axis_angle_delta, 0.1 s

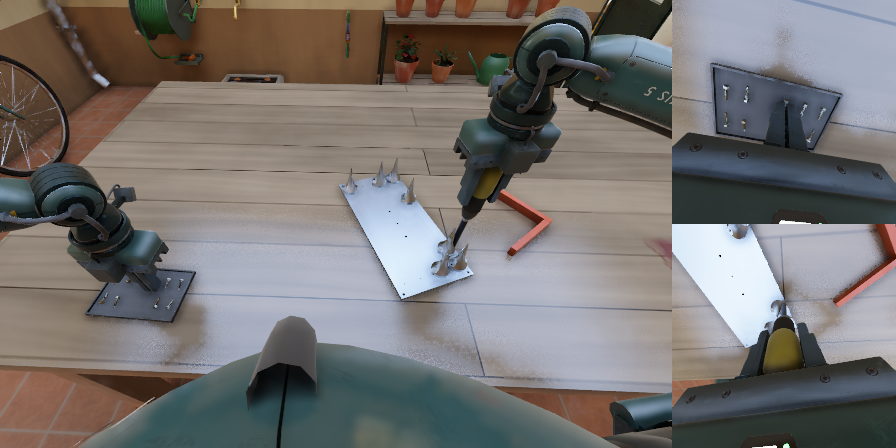R 415 -275 150, 1 0 -100, 1 -100 0, 35. L 407 276 15, 0 0 -100, -21 -98 0, 2. Base. Camera 106 -10 465, 66 -8 -75, -13 -99 0

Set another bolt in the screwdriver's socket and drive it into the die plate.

right position: 0.0 -0.1 -0.4; rotation: -0.53 -0.19 -0.83 0.8; gripper: 0.1
left position: 0.0 0.0 -0.1; rotation: 0.74 0.65 -0.15 0.1; gripper: 0.0
base: 0.0 0.0 0.0
